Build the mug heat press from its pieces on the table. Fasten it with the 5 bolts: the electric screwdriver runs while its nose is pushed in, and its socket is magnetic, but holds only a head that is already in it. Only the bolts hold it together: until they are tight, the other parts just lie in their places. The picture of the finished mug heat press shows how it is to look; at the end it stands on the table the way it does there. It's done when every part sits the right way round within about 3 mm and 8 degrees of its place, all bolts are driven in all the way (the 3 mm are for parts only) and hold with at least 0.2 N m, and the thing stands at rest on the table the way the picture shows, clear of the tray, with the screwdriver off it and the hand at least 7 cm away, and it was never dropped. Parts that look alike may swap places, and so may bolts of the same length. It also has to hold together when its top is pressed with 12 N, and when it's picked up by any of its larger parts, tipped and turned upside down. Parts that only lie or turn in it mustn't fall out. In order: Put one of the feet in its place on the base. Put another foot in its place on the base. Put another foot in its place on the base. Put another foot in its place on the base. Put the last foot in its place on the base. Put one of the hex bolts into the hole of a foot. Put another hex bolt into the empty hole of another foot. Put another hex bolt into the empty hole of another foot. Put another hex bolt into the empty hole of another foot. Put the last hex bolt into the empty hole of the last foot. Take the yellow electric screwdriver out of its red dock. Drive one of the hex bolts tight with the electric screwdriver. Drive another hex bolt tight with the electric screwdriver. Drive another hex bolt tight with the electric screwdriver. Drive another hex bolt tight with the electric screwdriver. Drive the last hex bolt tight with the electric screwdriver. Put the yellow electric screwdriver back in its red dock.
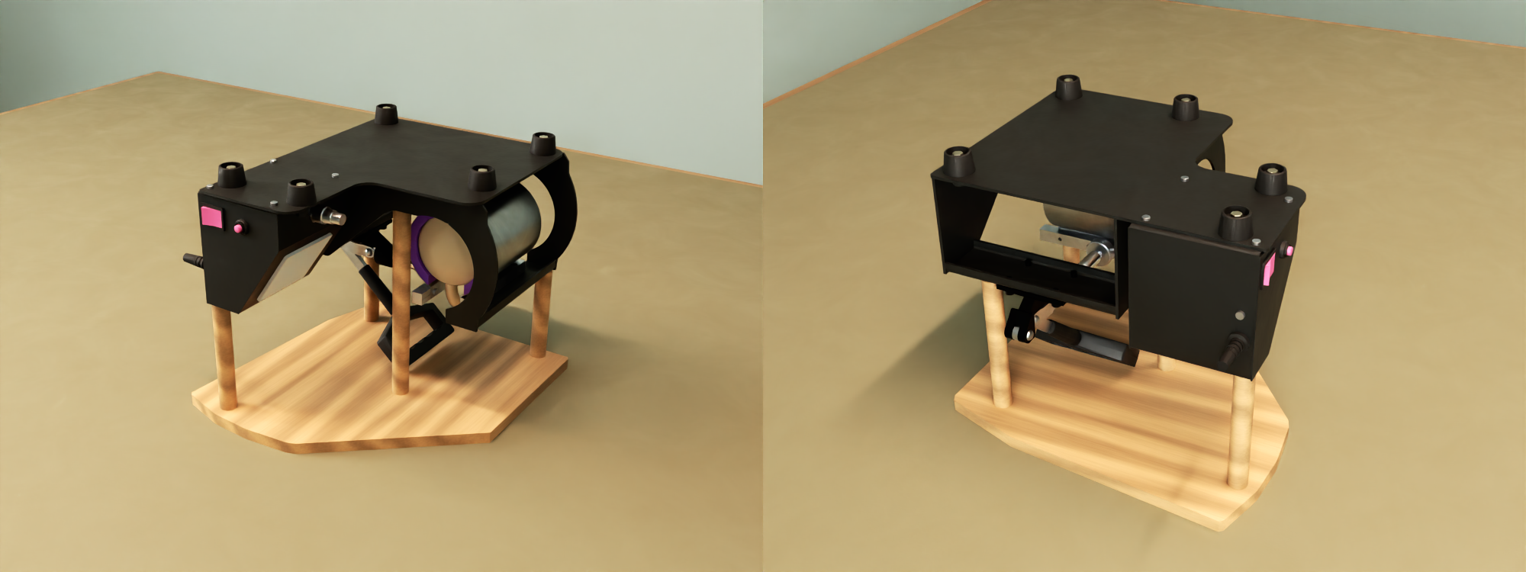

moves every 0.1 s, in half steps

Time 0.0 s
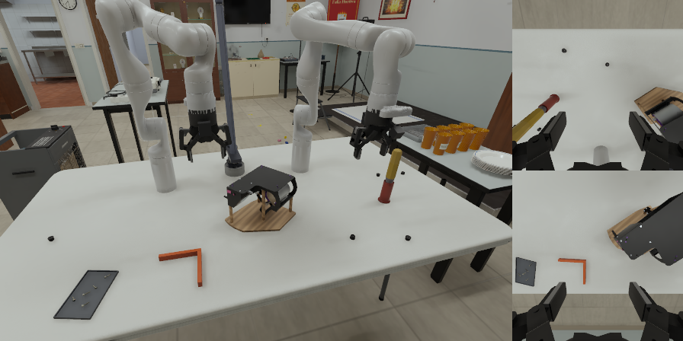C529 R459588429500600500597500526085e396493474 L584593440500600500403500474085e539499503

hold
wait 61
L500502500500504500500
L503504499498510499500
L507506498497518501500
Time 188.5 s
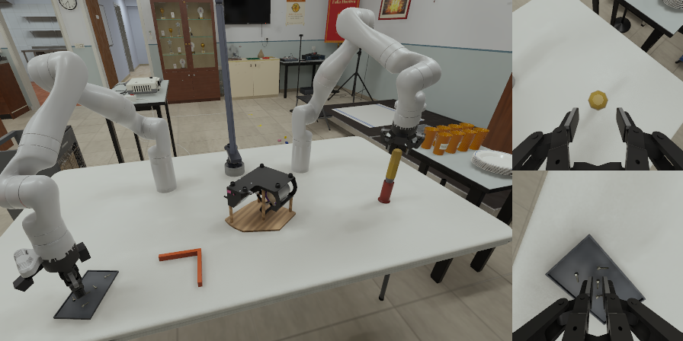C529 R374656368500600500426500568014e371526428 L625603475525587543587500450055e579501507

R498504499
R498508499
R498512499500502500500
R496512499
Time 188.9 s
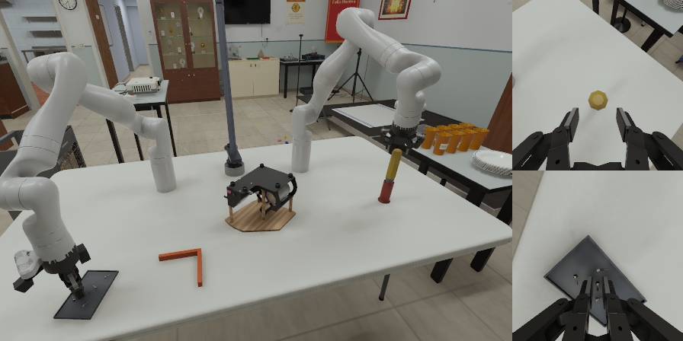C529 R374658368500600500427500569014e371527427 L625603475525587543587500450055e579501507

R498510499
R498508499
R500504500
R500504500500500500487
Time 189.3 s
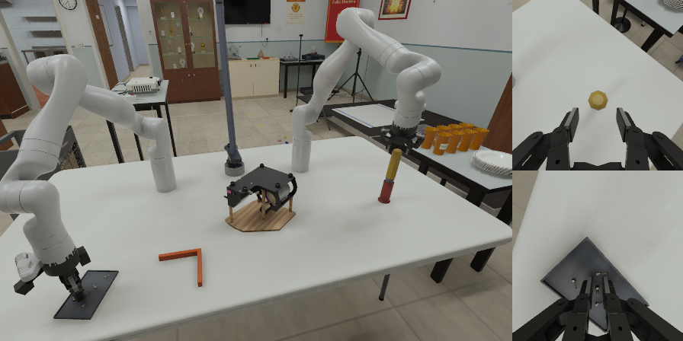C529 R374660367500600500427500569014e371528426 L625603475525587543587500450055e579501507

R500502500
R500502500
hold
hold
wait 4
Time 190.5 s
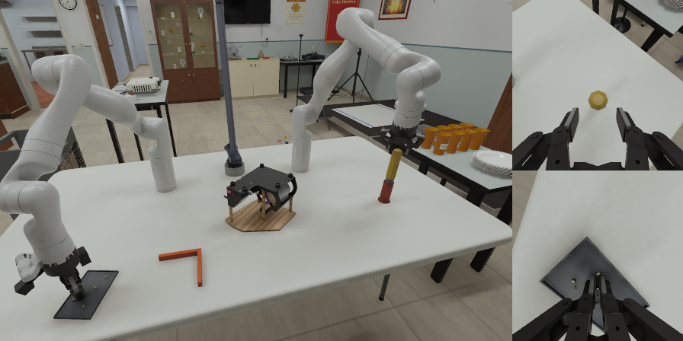C529 R374660367500600500427500569006e374527426 L625603475525587543587500450055e579501507

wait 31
R500496500
R500490500
R498476499
R500464500
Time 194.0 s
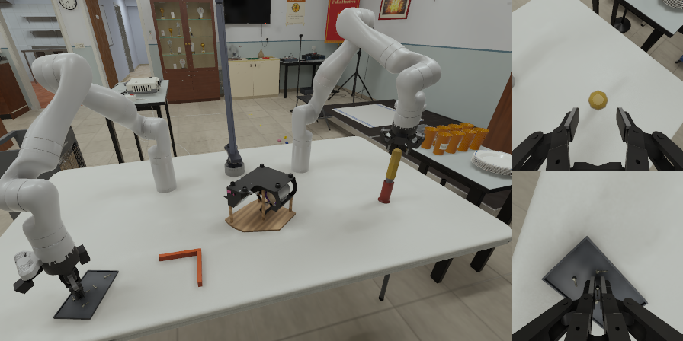C529 R374658368500600500427500569006e375526427 L625603475525587543587500450055e579501507

R502456505501492496500
R509452510503484492500
R519454524504478489500
R535460538505470485500
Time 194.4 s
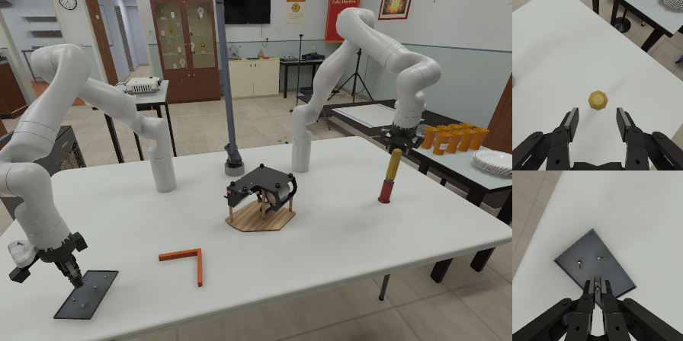C529 R376648370504600501421503561006e372521432 L625603475525587544587500450055e579501507

R542466549506466483500
R542470554505466481500
R543474556505468481500
R545476557503468480500
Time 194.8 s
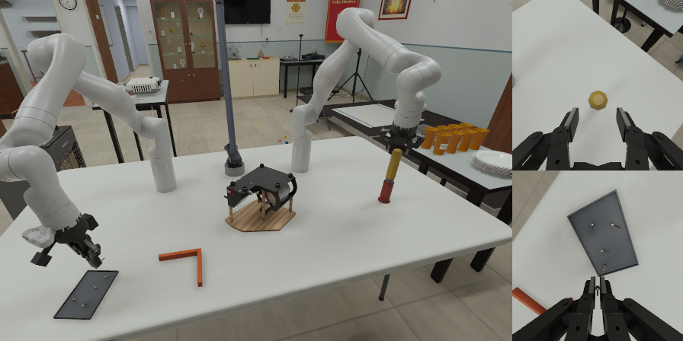C529 R385641381516598507409512541006e367516438 L625603475525587544587500450055e579501507

R548478556501466479500
R548478554501466479500
R548478554499468478500
R547480558499468478500
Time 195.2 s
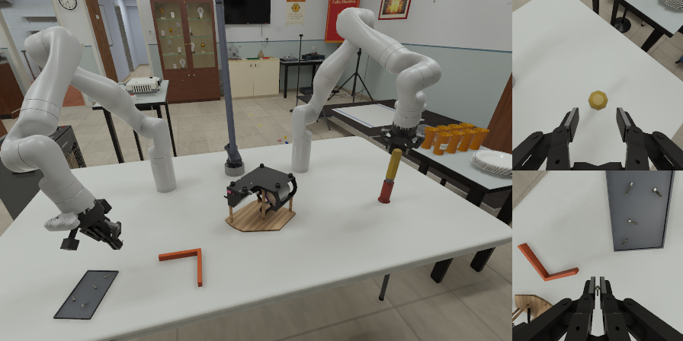C529 R395637393527595513405525517006e362513444 L625603475525587544587500450055e579501507

R546480560497468478500
R549480558497468478500
R550480556496470477500
R550482555496470475500
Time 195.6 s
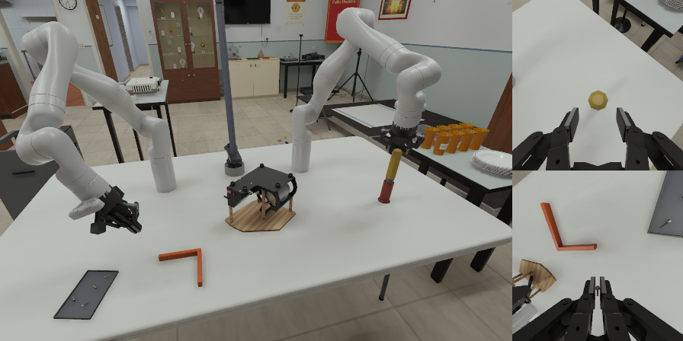C529 R405633405538591518408540494006e356511449 L625603475525587544587500450055e579501507

R550482556494470475500e462506516
R550482556494470476500
R547482558492470476500
R546480555493472474500
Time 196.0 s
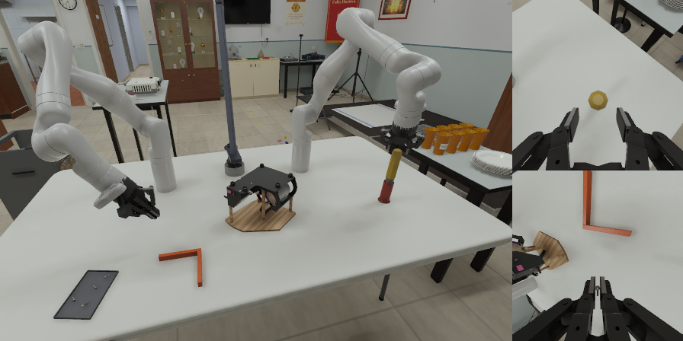C529 R416629417548584523420553472006e350511453 L625603475525587544587500450055e579501507

R545482557491474473500
R548484556490472475500
R550484556488474474500
R550484556489474472500
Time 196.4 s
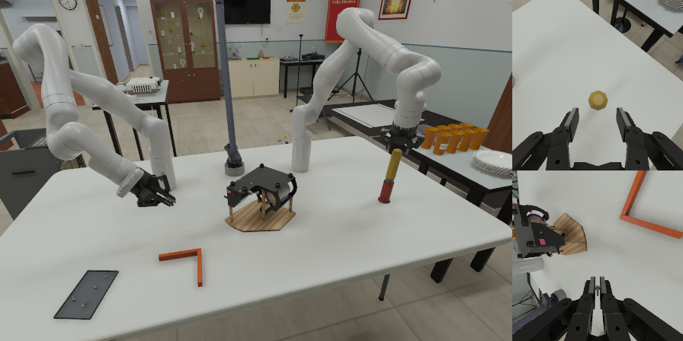C529 R426625428558577527438564453006e344513455 L625603475525587544587500450055e579501507

R549484558487476472500
R549484558487476472500
R550480555486476474500e458536493
R551480553484478473500
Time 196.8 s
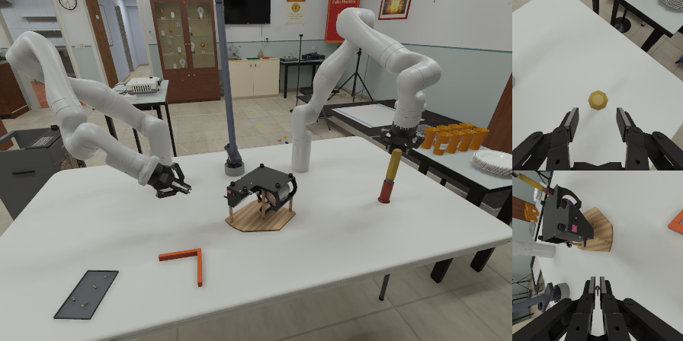C529 R437621441567567532462568437006e336519455 L625603475525587544587500450055e579501507

R552480551485478471500
R551480553485480471500
R552480551483480470500
R554480551481482470500
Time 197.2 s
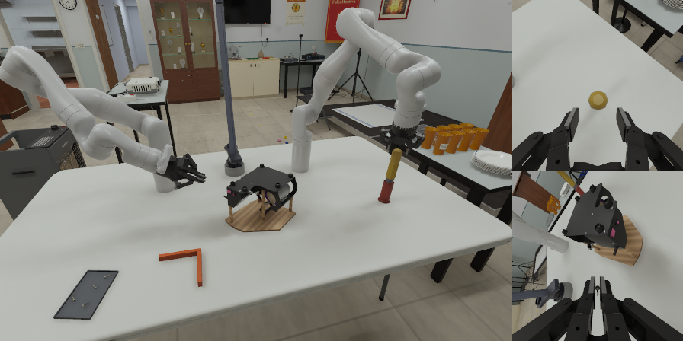C529 R448617451574557535486565425006e329528451 L625603475525587544587500450055e579501507

R557482548481482470500
R559484547481484470500
R560482545481484470500
R560480545481486472500
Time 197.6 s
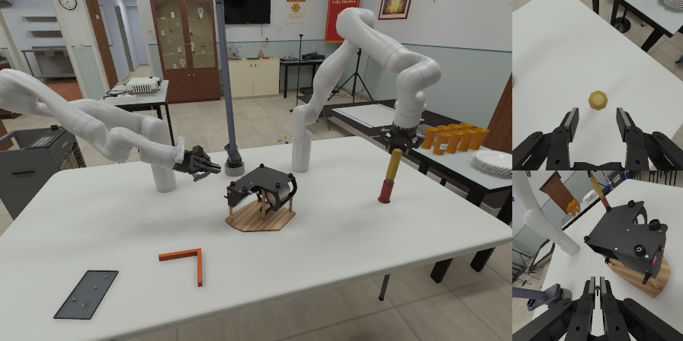C529 R460613461581545538509554416006e326542441 L625603475525587544587500450055e579501507

R562480540481486472500
R565482537479488469500
R569484532479488469500
R572486530479490469500
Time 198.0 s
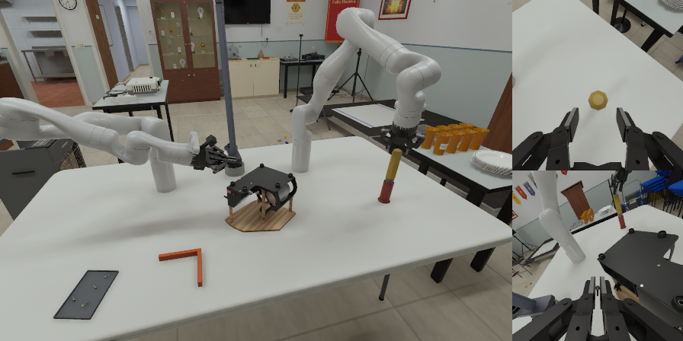C529 R474609469585533540528537411006e332559426 L625603475525587544587500450055e579501507

R574486525479490471500
R574486525477492470500
R572490524477494470500
R568496525481494472500
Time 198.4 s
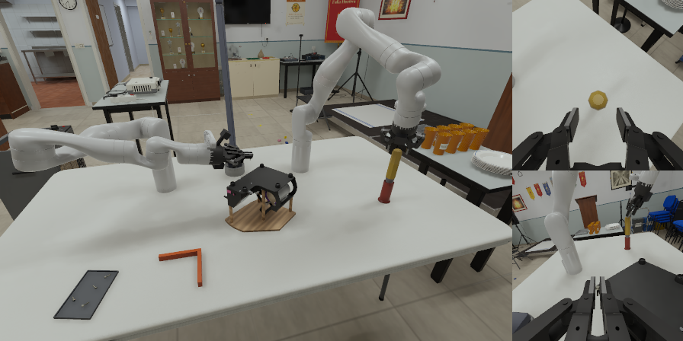C529 R489606475588521542539514409006e346575413 L625603475525587544587500450055e579501507

R553510519487496478500
R538524512490498486500
R521526506
R508522501498500499500
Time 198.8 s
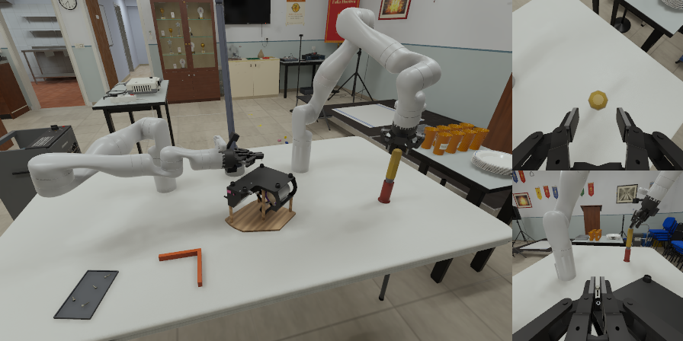C529 R498609477590514542542503409006e357589407 L625603475525587543587500450055e579501507

R501512498
hold
R500502500
hold
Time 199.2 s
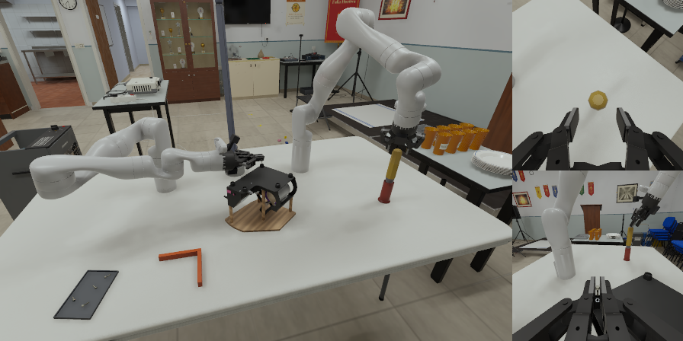C529 R498611477590514542542502409006e357590407 L625603475525587543587500450055e579501507

hold
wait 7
R500502500
R500506500
R501508498
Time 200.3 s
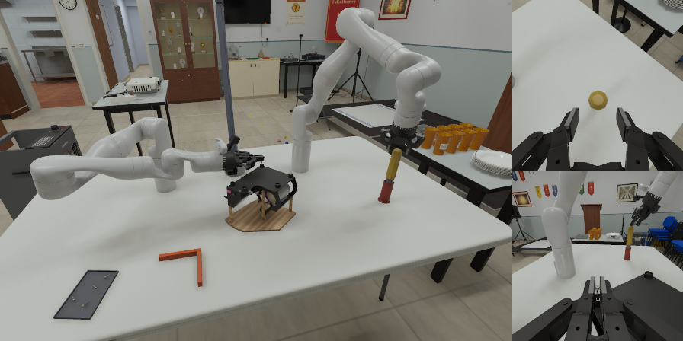C529 R498612477590514542542502409006e357591407 L625603475525587543587500450055e579501507

R501508498
R500506500
R499504502
hold
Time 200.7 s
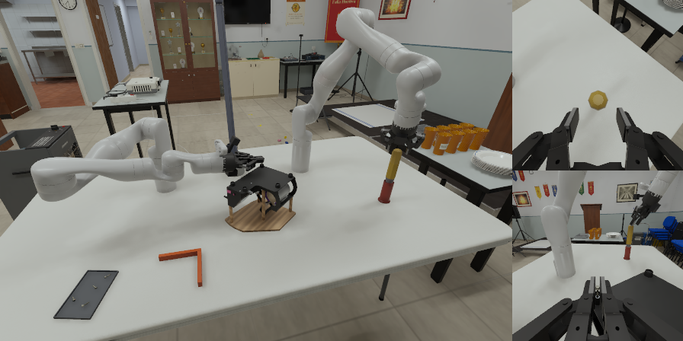C529 R498613477590514542542502409006e357592407 L625603475525587543587500450055e579501507

hold
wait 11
R500502500499500502500
R500504500
R500506500
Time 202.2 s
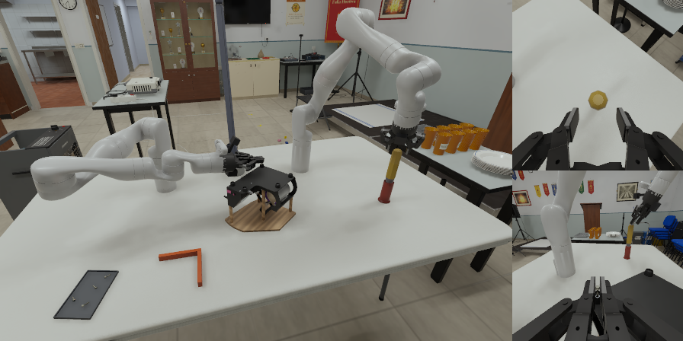C529 R498613477589515542542503409006e357591407 L625603475525587543587500450055e579501507

R500506500
R501506498
hold
R500504500
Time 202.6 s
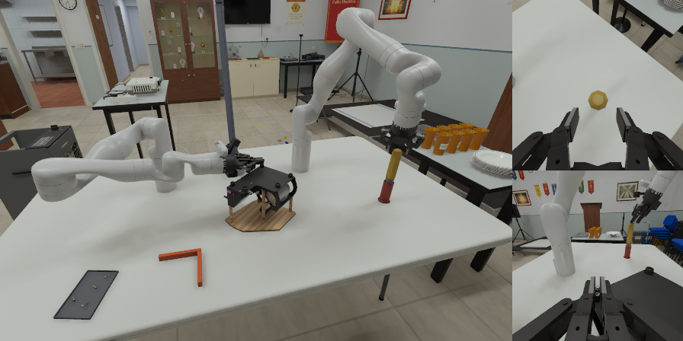C529 R498614477589515542542503409006e357592407 L625603475525587543587500450055e579501507

hold
hold
hold
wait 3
R500502500
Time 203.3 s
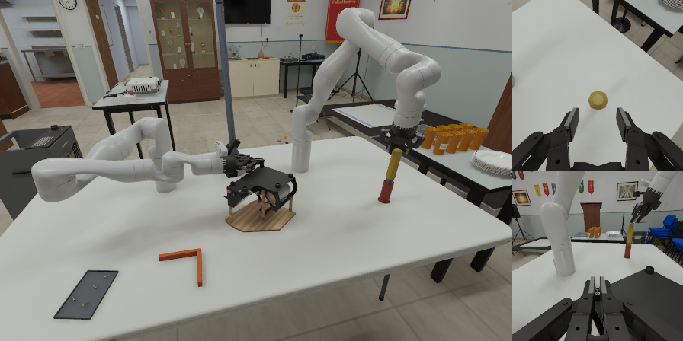C529 R498615477589515542542502409006e357593407 L625603475525587543587500450055e579501507

hold
R500504500500500500515
R500502500500500500513
hold
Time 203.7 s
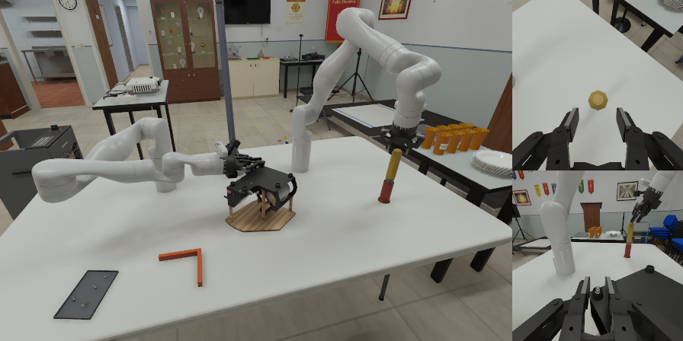C529 R498615477589515542542503409019e357593407 L625603475525587543587500450055e579501507

hold
hold
hold
hold
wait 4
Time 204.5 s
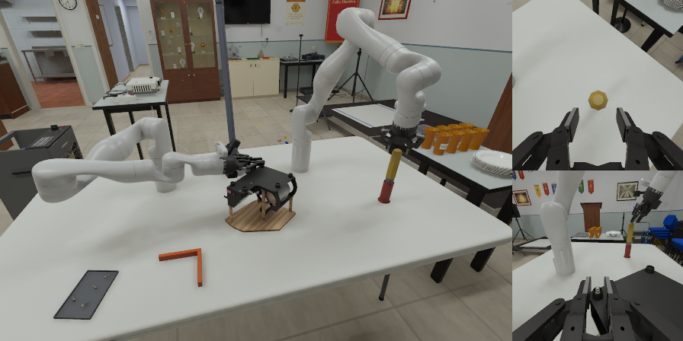C529 R498615477589515542542503409019e357593407 L625603475525587543587500450055e579501507

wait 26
R500496500
R500490500
R498476499
R499460497
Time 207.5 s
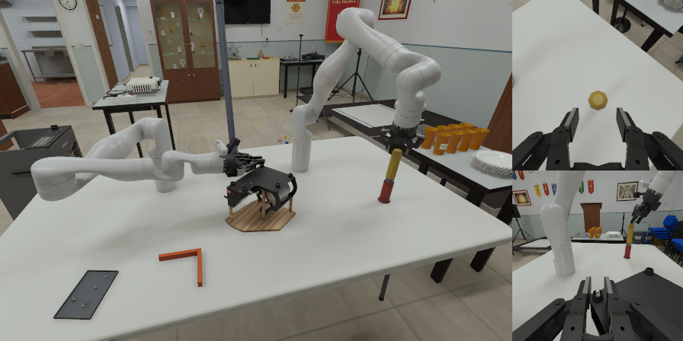C529 R498613477589515542542503409019e357591407 L625603475525587543587500450055e579501507

R486456491500502506500
R461466479503502516500
R438482467504502523500
R424502457503504527500e410402565
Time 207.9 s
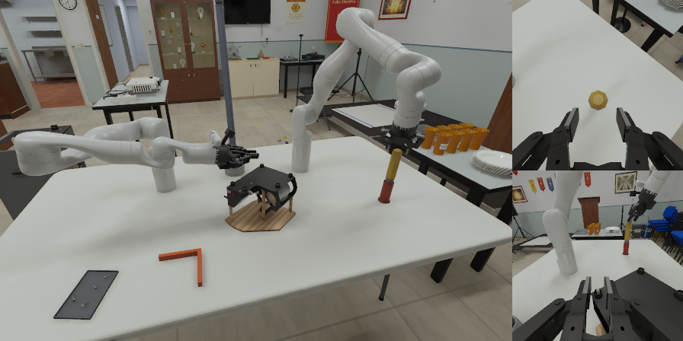C529 R490606473588523541540508409019e348572413 L625603475525587543587500450055e579501507

R415516452504504531500
R410524450504504531500
R408526447504506531494
R407530445503508533500
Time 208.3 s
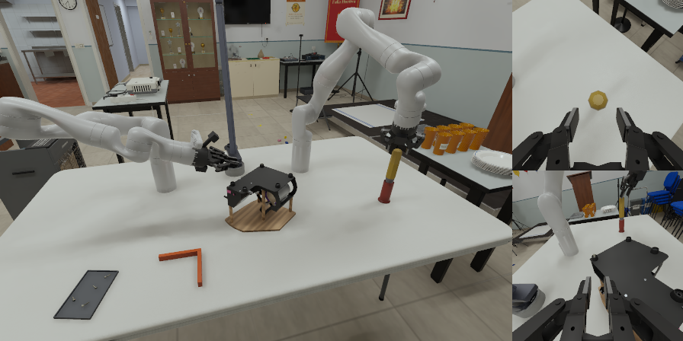C529 R472610463583541538533518408019e331553430 L625603475525587543587500450055e579501507

R407530440503508533500
R407532439503508533500
R409534439503508533500
R409534441503510533500
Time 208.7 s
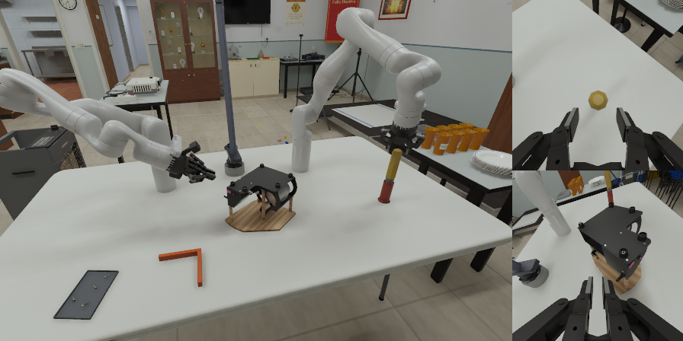C529 R453616451574558534522527406013e324539445 L625603475525587543587500450055e579501507

R410534437501510532500
R411534434501510532500
R417534431499512532500
R417536429499514532500
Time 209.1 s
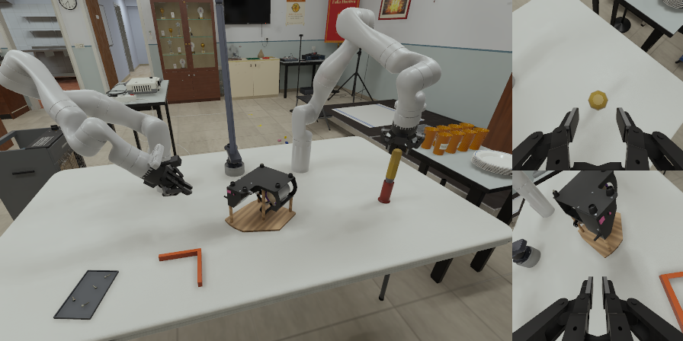C529 R434623437562573528507531405013e326529453 L625603475525587543587500450055e579501507

R420538428499514532500
R422538427497514531500
R426538424497514531500
R427536420497514531500
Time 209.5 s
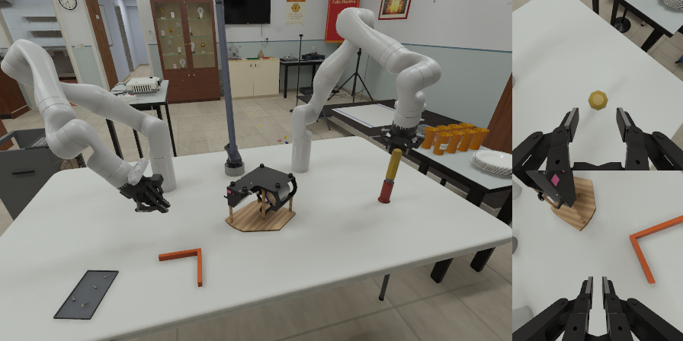C529 R418630422548585522491529405013e332523454 L625603475525587543587500450055e579501507

R430536417495514530500
R434534412493516530500e540492472
R437534411493516530500
R435534410493518530500
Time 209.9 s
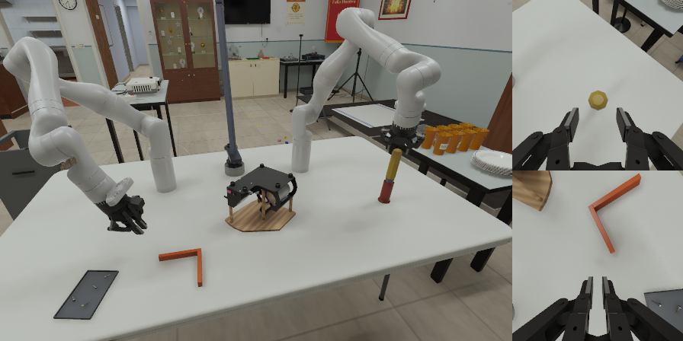C529 R404637405532594515475523406013e340521448 L625603475525587543587500450055e579501507

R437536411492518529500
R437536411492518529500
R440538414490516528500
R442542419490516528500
